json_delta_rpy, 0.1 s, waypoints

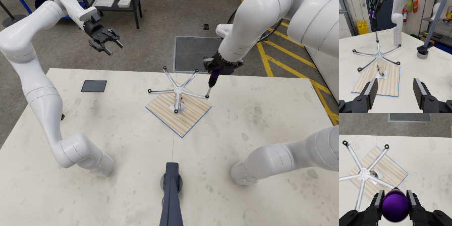R 366 -151 1135, 41 3 -91, 4 -100 -1, 36. L 514 289 1100, -53 -76 -37, -82 57 0, 58. Camera -93 4 1570, 51 3 -86, 6 -100 0

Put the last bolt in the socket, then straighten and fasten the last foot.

{"right": {"position": {"x": 0.0, "y": 0.0, "z": -4.8}, "rotation": {"roll": -0.5, "pitch": 0.7, "yaw": 0.1}, "grip": 0.31}, "left": {"position": {"x": -0.1, "y": -0.2, "z": -0.2}, "rotation": {"roll": 0.0, "pitch": 0.1, "yaw": -0.2}}}
